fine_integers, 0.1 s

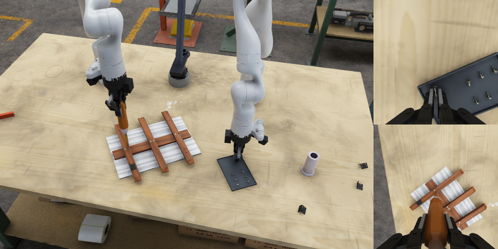R 472 -89 238, 1 1 -100, -100 5 -1, 30. L 421 321 28, 0 0 -100, 100 10 0, 6. Camera 1254 307 1014, -69 -15 -71, -21 98 0
47207,-8941,23834,-21576,22606,66,3046,42069,32068,2815,21098,23273,95,561

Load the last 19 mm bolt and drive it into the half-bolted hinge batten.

47208,-8938,23524,-21579,22606,60,0,41986,32050,2714,21078,23290,78,100
